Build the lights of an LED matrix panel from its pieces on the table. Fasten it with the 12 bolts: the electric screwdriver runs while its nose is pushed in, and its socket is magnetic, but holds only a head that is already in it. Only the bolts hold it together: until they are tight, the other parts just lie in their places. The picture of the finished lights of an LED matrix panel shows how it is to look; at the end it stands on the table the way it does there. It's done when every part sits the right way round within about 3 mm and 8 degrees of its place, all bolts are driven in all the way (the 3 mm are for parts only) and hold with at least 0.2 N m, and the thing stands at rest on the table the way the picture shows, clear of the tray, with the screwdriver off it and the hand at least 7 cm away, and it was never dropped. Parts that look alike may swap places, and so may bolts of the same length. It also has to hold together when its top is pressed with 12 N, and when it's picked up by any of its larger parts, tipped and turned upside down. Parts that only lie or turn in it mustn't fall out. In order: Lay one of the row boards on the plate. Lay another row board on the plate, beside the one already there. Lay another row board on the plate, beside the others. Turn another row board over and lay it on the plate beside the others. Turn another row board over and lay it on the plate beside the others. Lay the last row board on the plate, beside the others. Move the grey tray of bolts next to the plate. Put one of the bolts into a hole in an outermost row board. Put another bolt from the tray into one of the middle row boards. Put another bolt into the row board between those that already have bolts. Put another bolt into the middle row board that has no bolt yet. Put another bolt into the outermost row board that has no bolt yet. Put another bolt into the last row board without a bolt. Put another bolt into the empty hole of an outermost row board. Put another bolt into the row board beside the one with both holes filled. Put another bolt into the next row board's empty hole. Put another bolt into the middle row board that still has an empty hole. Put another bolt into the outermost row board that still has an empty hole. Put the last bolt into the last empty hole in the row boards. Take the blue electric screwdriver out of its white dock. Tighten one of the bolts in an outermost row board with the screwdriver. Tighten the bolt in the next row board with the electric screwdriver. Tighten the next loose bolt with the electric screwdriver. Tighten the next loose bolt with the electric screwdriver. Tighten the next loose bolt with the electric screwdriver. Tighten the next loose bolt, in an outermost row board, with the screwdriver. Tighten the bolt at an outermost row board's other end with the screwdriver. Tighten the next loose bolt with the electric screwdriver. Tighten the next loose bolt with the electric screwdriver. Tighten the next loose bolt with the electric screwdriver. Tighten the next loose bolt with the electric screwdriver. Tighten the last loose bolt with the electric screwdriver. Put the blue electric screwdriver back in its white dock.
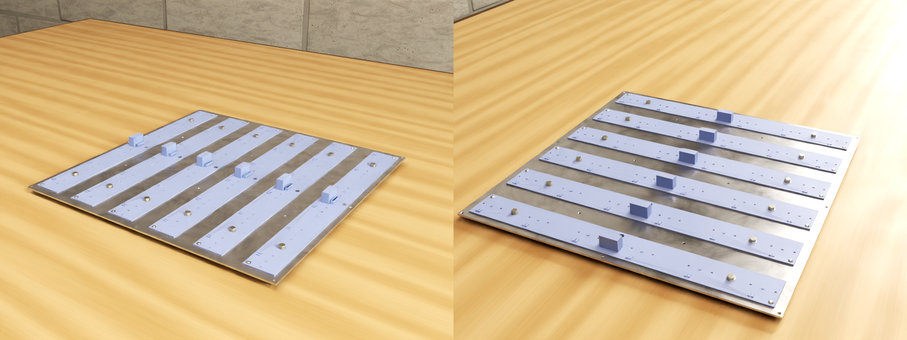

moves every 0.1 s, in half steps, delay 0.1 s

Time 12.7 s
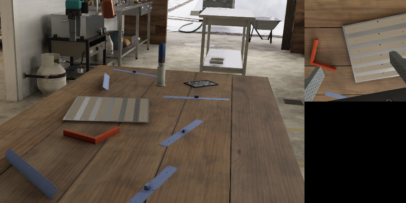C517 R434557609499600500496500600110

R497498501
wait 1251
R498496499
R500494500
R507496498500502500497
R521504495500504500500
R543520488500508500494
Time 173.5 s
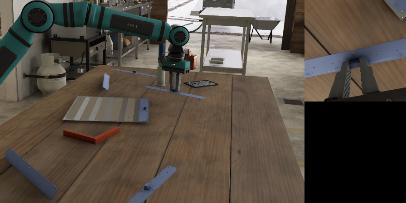C517 R525617669499600499419500559017

R421496437500550500500
R421496437500548500500
R423498437500548500500
R422498439500548500500
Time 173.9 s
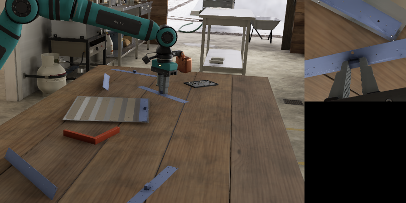C517 R514617660499600500436500577017

R422496441500548500500
R420496440500548500500
R416496439500548500500
R418498440500548500500
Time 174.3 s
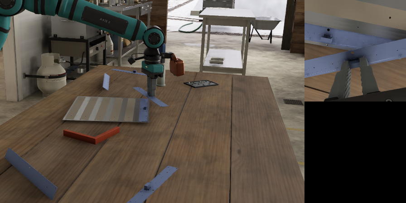C517 R500617649499600500462500593017

R422498441499548502500
R430504446499542502500
R441514457499536502500
R460528470500524500500
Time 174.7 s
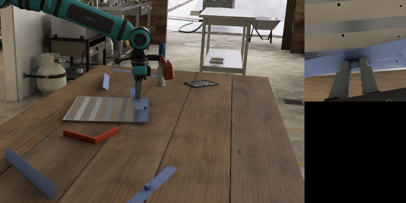C517 R488617639499600501488499599017

R476536485500514500500
R488534493
R494526498
hold
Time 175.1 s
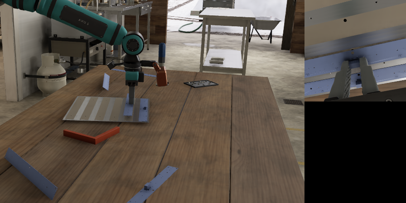C517 R483623635499600501499499600017

R498504499
hold
hold
hold
hold
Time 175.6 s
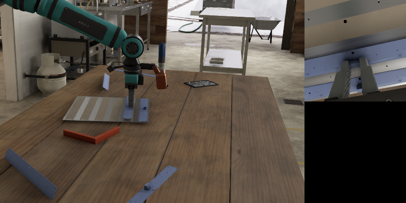C517 R482625635499600501499499600017

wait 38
R500498500
R500502500
R502506501
R504508501
R506506500
R504504500
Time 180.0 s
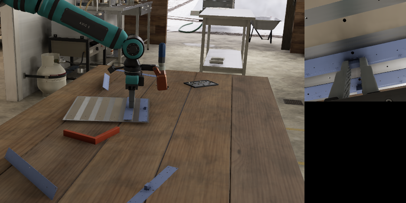C517 R483626635499600501499499600017

R503504499
R501504498
R500504500
R500504500
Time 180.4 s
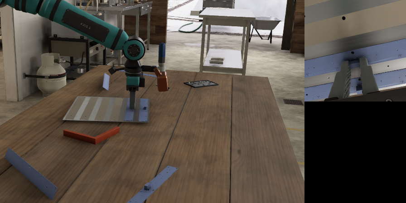C517 R484627635499600501499499600017

hold
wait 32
R500502500501500498515
R498502499501500498508
R498500499
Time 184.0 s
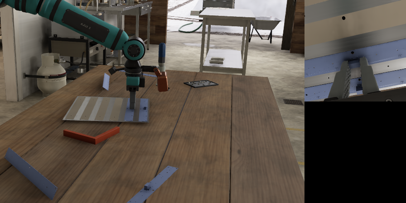C517 R484627635499600501499499600027

hold
hold
hold
hold
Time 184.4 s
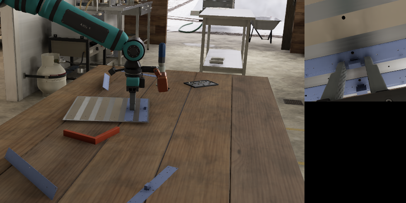C517 R484627635499600501499499600032

hold
R498496499500500500505
R498494499
R500488500
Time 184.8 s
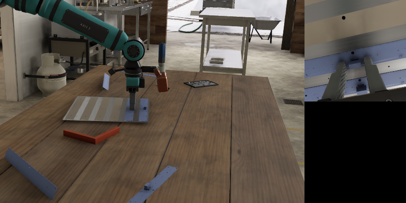C517 R484627635499600501499499600030

R500468500
R499448502
R493444514498498499500
R484456532500494500504
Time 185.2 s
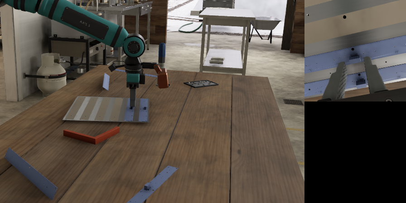C517 R484622635499600501499499600030

R472474564500488500500
R461486592500484500500
R452494617500480500500
R448500628500478500500
